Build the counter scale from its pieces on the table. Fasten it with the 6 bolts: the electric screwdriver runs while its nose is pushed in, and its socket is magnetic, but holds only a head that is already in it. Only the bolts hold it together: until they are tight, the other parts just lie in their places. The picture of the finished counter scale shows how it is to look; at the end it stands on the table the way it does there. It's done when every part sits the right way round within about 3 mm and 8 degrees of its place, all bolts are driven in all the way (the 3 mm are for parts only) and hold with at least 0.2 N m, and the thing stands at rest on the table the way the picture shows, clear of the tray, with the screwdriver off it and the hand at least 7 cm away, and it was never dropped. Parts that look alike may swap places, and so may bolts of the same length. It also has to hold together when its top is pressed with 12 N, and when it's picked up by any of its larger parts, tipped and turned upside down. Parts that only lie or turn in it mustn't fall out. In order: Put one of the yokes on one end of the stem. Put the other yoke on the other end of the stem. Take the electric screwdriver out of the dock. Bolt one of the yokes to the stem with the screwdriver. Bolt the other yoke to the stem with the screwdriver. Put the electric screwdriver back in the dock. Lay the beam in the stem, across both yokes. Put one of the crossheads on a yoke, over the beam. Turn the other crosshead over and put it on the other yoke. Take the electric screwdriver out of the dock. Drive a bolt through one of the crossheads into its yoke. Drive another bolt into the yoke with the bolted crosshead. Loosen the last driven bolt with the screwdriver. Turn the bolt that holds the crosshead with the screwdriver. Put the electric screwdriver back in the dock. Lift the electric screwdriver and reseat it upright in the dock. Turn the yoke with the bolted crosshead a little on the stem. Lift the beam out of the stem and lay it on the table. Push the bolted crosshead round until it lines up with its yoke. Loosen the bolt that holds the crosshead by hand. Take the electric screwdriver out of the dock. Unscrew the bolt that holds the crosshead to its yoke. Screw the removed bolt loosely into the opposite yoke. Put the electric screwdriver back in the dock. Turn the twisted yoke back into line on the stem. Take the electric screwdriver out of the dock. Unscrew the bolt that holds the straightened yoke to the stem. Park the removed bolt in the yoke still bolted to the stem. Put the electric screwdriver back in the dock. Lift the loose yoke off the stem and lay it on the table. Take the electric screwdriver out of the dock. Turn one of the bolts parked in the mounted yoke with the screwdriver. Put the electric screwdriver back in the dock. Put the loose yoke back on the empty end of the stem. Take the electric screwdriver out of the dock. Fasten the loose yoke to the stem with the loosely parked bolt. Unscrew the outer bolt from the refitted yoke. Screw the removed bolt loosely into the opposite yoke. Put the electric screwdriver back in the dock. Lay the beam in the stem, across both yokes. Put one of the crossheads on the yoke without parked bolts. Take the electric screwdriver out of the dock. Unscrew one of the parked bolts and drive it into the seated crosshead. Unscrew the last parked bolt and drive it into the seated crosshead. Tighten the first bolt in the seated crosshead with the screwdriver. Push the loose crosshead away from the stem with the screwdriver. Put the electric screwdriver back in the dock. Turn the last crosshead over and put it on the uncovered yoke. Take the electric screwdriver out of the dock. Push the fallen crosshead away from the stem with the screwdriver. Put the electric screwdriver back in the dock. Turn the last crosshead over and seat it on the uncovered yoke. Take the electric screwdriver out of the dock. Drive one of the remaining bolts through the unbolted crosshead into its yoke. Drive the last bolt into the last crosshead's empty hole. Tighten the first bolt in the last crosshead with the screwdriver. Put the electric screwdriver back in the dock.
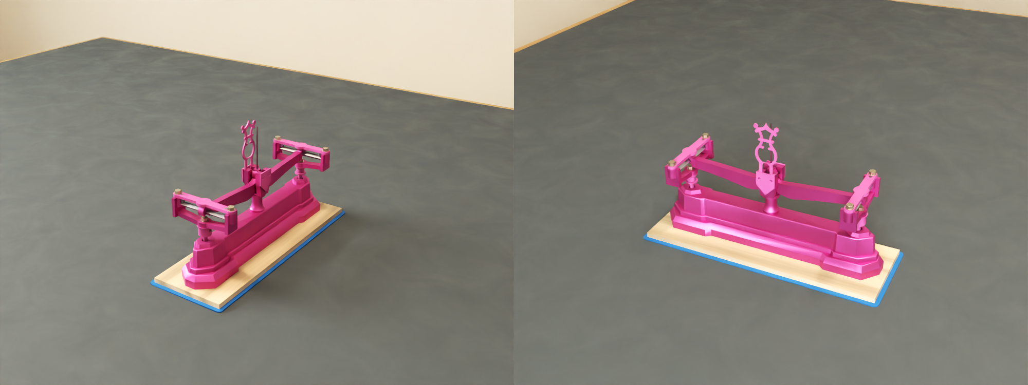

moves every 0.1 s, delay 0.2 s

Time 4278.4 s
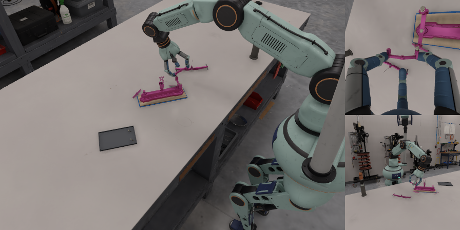C546 R504689502542590510411539522050t500459646i535521646m485509641e546598454

Rt499518495
Rt499518495
Rt499518495
Rt499518495
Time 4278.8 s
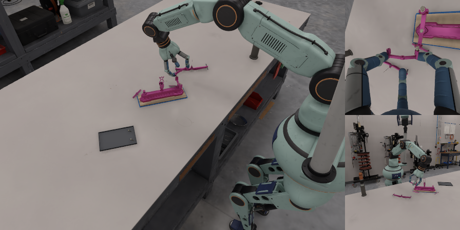C546 R504689502542590510411539522050t500459646i535521646m485509641e546598454

Rt499518495
Rt499518495
Rt499518495
Rt499518495
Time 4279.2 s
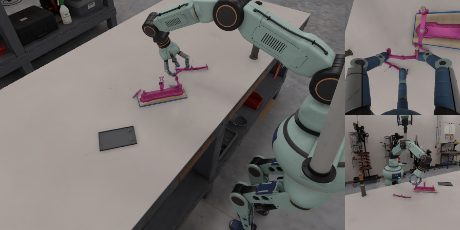C546 R504689502542590510411539522050t500459646i535521646m485509641e546598454

Rt499518495
Rt499518495
Rt499518495
Rt499518495
